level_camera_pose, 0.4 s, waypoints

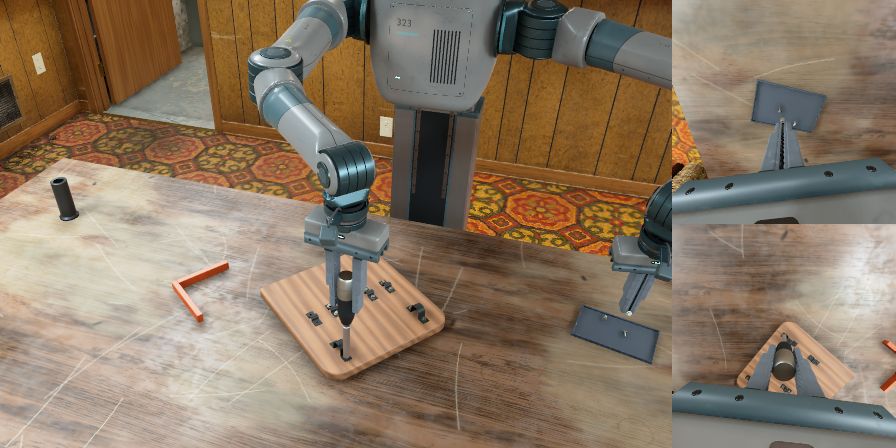R 8 693 771, 0 100 0, -89 0 45, 31. L 550 789 856, 4 98 19, -99 0 17, 3. Base. Camera 857, -1 57 82, 100 1 0
R502673443500600500411500545031 L637697464504598519401500517003 B500500500

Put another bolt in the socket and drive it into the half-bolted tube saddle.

R502675443500600500411500545022 L625696466498600504410500457000
